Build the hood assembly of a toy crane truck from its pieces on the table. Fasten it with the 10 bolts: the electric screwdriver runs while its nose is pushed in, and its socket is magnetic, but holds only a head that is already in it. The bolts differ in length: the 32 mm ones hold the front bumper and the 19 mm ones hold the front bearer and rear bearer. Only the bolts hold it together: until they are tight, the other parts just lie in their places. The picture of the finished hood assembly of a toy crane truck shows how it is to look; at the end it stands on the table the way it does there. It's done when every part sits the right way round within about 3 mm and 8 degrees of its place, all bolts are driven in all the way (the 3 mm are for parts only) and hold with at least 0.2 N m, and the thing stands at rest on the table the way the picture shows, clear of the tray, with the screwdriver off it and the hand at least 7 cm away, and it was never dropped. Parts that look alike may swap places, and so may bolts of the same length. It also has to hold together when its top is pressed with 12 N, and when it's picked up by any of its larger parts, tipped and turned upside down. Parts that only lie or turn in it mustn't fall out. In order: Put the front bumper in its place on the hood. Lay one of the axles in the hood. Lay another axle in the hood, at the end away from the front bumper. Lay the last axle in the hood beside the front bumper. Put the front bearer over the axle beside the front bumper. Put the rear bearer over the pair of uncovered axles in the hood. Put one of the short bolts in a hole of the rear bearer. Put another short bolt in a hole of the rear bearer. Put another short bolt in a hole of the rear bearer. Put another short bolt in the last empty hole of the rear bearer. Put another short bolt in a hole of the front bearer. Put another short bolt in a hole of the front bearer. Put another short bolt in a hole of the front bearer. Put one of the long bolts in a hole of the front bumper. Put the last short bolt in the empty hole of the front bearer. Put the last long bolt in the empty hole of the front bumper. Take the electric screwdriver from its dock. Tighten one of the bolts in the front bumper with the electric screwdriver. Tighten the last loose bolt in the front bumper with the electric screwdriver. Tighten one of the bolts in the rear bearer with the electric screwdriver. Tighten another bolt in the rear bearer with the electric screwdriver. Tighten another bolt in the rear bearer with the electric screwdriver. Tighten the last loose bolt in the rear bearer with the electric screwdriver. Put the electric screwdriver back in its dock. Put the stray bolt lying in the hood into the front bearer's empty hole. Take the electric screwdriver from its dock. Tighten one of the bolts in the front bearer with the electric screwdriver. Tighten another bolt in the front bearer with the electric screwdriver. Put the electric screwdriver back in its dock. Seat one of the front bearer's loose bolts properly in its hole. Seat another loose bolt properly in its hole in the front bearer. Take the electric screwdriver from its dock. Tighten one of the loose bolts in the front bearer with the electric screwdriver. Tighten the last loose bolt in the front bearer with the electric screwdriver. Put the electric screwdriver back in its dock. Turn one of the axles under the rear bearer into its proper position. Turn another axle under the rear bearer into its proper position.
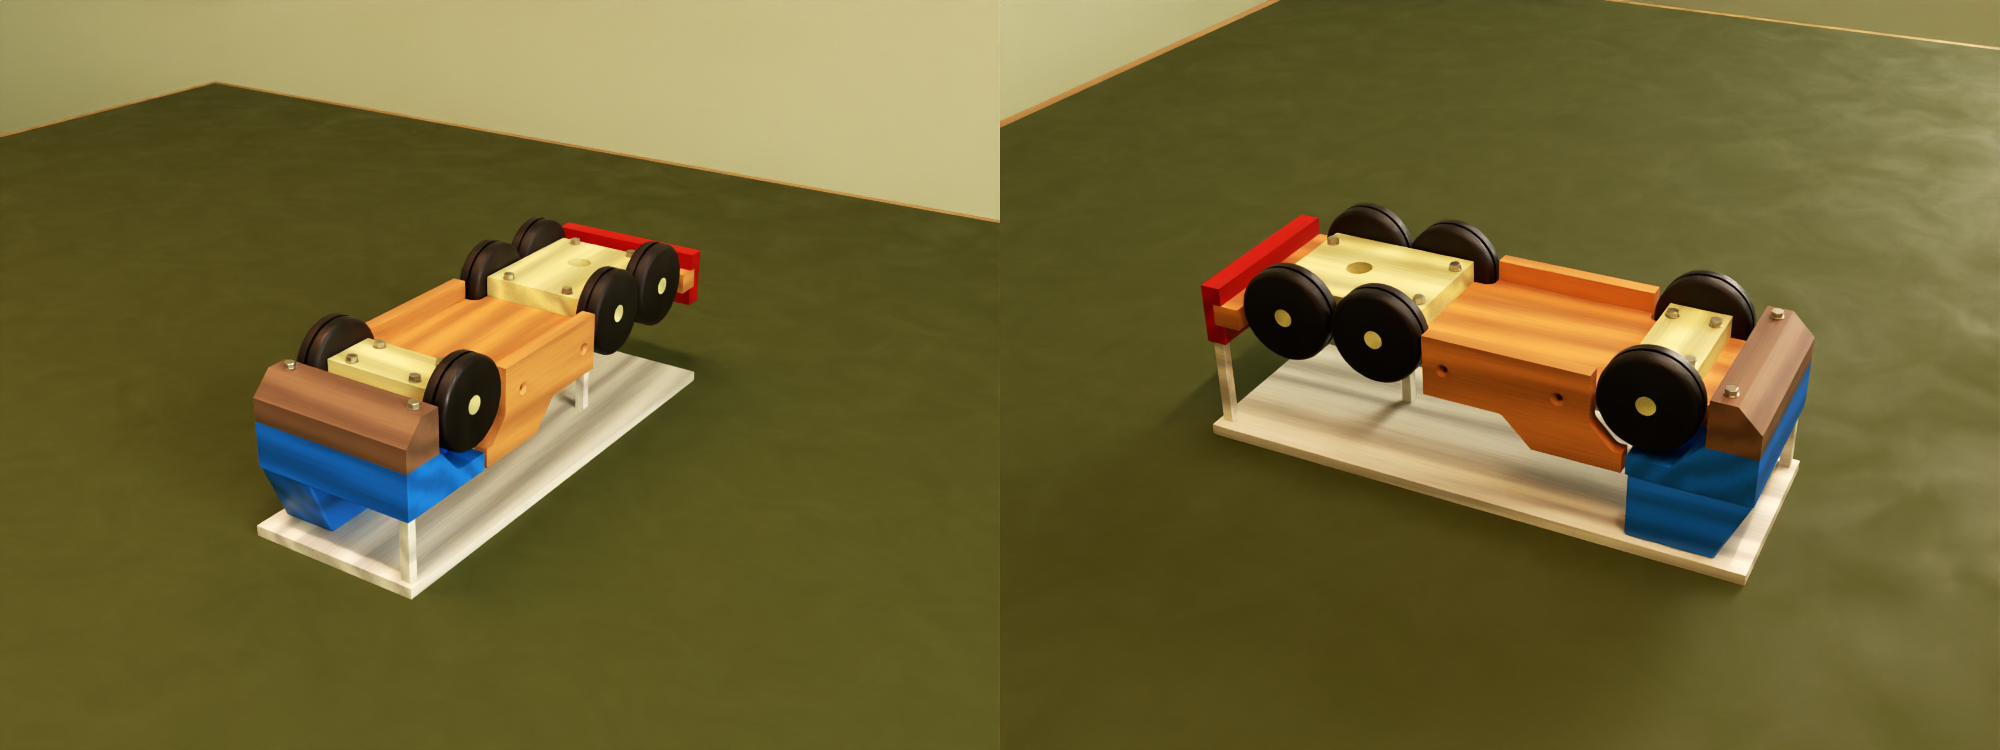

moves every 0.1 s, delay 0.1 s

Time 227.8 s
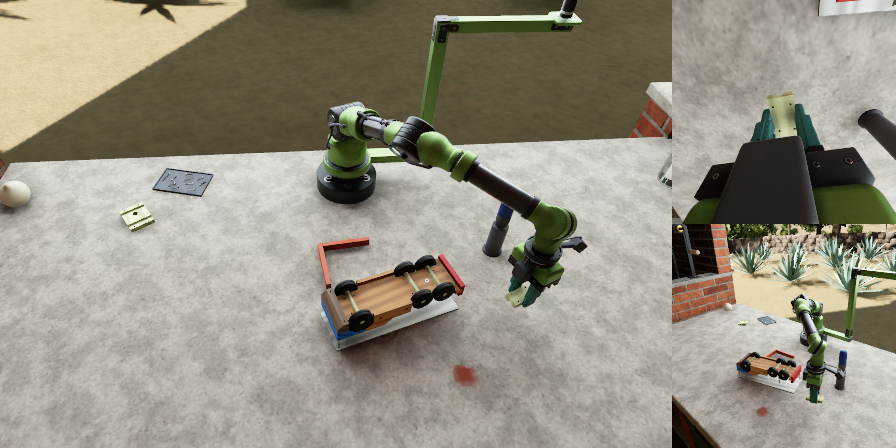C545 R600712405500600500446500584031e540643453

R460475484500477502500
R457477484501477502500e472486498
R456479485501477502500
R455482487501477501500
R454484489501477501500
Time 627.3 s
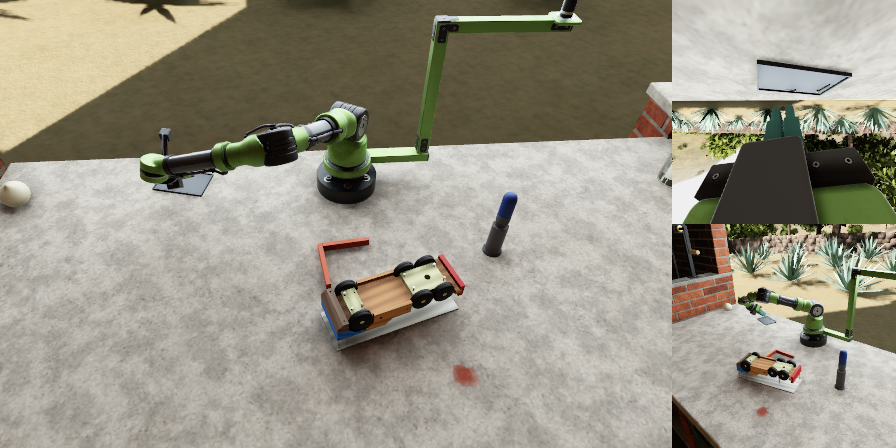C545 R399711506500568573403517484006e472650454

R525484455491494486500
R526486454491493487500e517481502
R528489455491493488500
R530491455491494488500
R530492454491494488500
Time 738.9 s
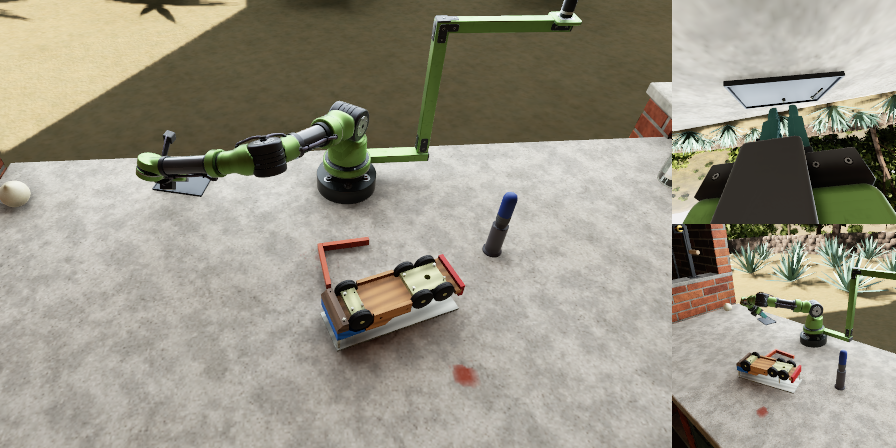C545 R393720513499565576400500499015e467663453

R501504496509500500500
R500503499504500500500
hold
hold
hold
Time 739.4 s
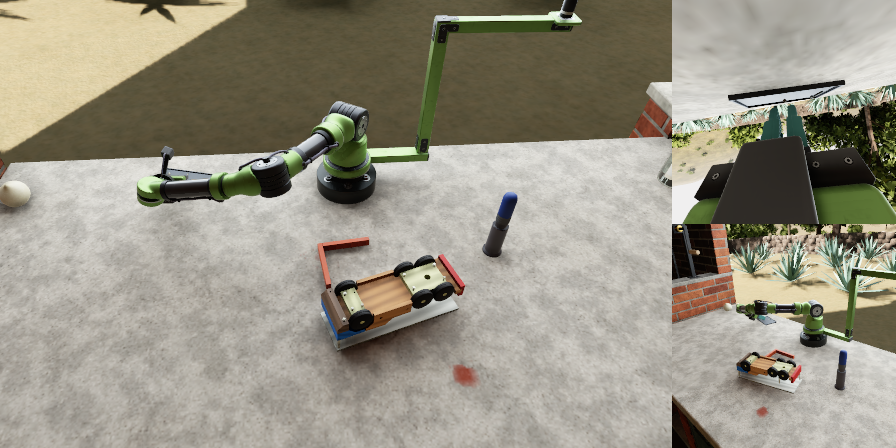C545 R393722511499556583400500499012e467668452

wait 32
R500500502501501500500
R500500506502502500500e497507501
R500501513502504500500
R500503520503506499500
R500504523503507499500
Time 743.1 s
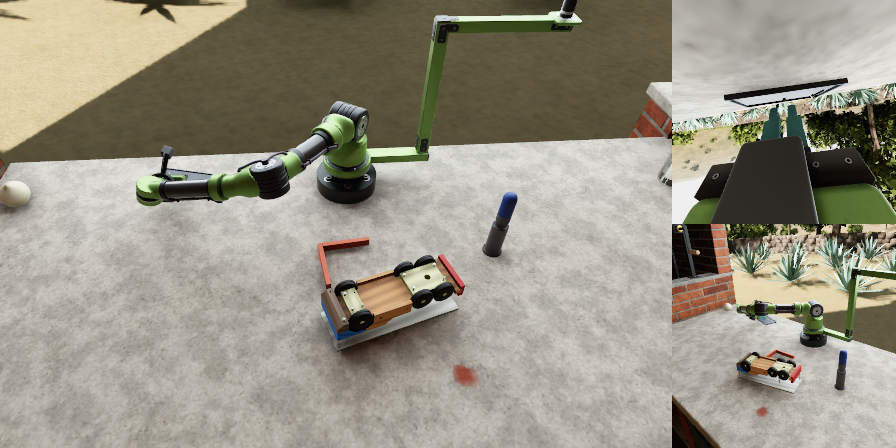C545 R393722515503554584400500504012e464671454

R500504523504507500500
R501505518503506500500
R500507510
R500508504500501500500
R500506501
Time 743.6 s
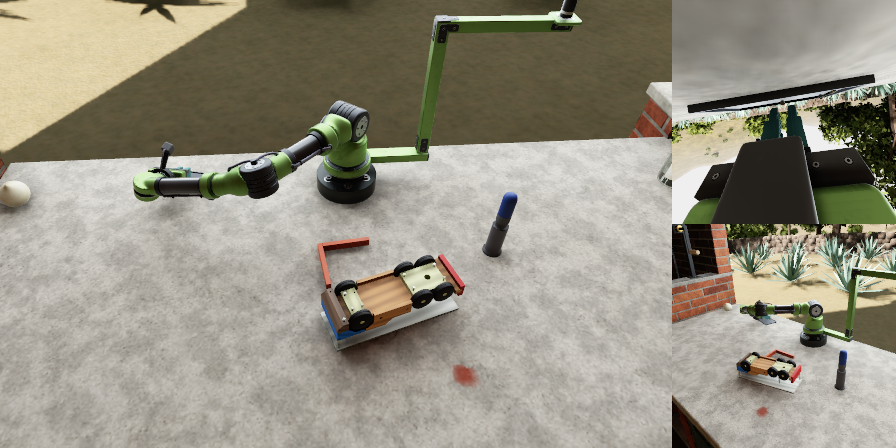C545 R393725523511550586401500513012e459674457

R500503500
hold
R500501499500500500488
hold
R501501500
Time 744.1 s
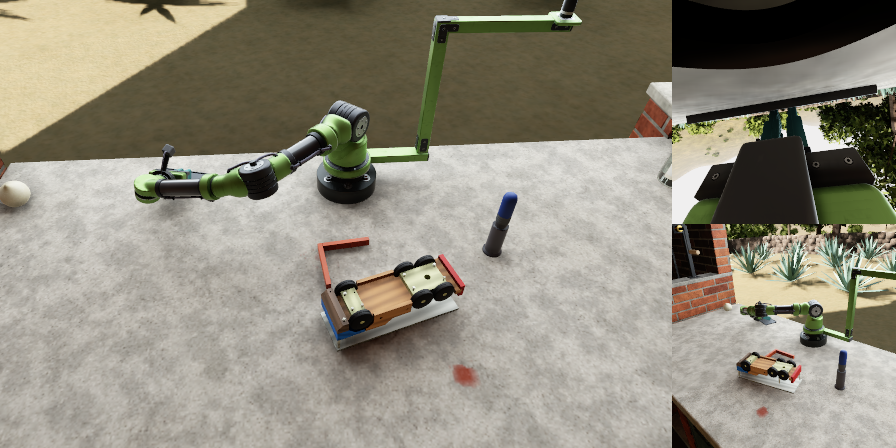C545 R393726523511550586401500513012e459675458

hold
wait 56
R500500500
R500497500
R500491499499500501500e502497499
R501483496495502504500
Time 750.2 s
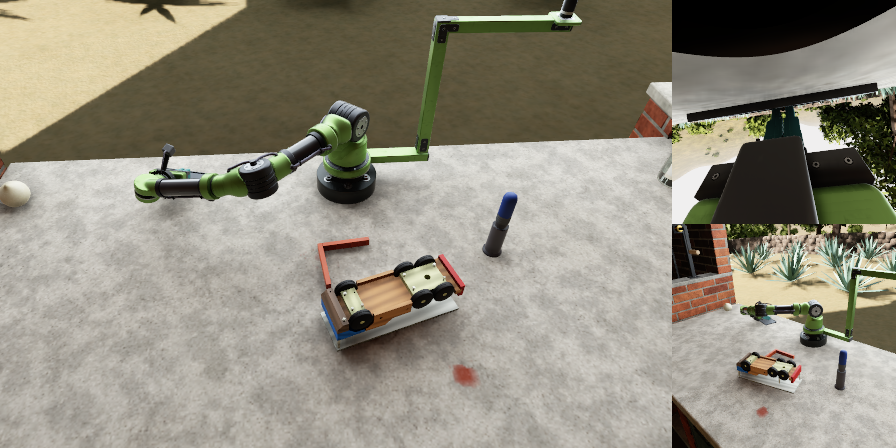C545 R393725523511550586401500513006e459674457

R503476491489504508500
R506472481482507513500
R511472469477510517500
R516475460477512517500e527455494
R520479455478513515500
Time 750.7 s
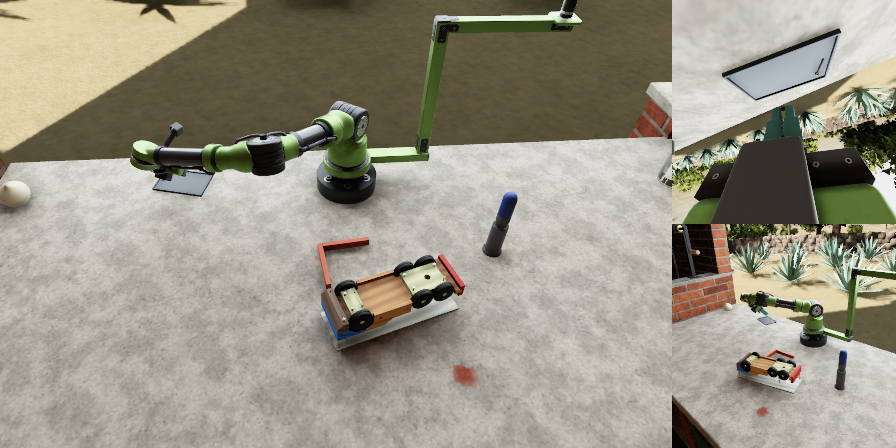C545 R397712513506574566405484527006e465657456

R523483453481514513500e532471493
R525485453484515511500
R526487454486514509500
R527489455487514508500e534488492
R529491455489515507500
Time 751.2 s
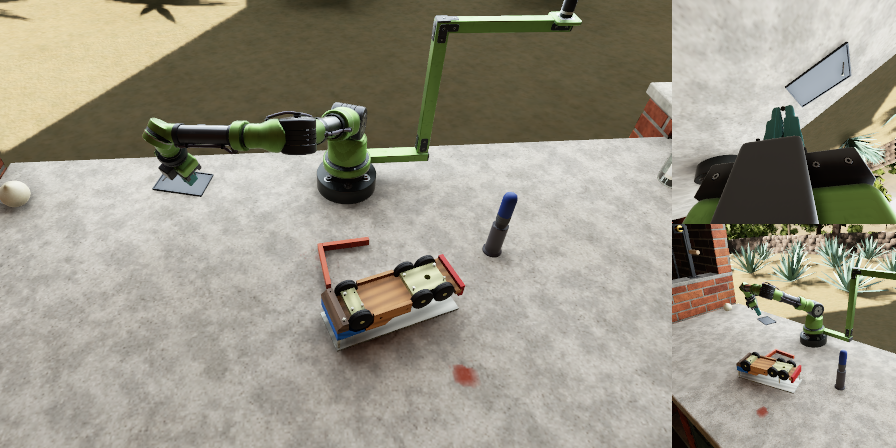C545 R411703486500593537422477559006e487641451

R530492456491514506500
R531493457492514505500e536499493
R532493458493514504500
R533494459495514504500
R534494461496514504500e536508495
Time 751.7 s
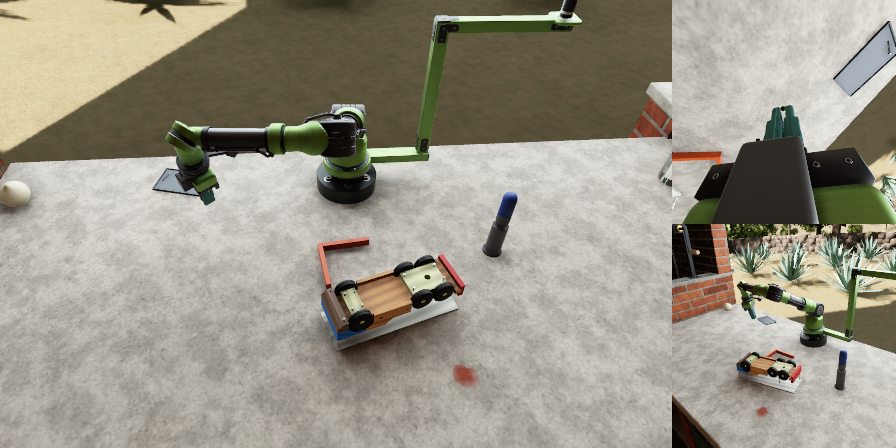C545 R428699463498597523443480580006e507640447

R536495462496514504500
R537495462496514503500
R538496463497514503500e534513499
R538497464498514503500
R539497465499514504500
